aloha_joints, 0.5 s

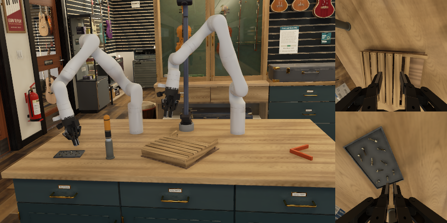R joints -41 41 0 96 -14 51 -58, 446 -579 71, 3 22 -97, -95 30 4, 8. L joints 64 21 4 105 6 41 55, 313 -73 195, 19 -15 -97, -85 47 -24, 39. Camera 2002 176 633, -96 -14 -24, -14 99 -4
[1.116, 0.364, 0.064, 1.834, 0.109, 0.716, 0.954, 0.46, -0.711, 0.721, -0.009, 1.670, -0.240, 0.885, -1.015, 0.09]

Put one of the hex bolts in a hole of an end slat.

[1.117, 0.364, 0.064, 1.834, 0.109, 0.718, 0.953, 0.45, -0.771, 0.753, -0.071, 1.699, -0.226, 0.843, -0.840, 0.10]
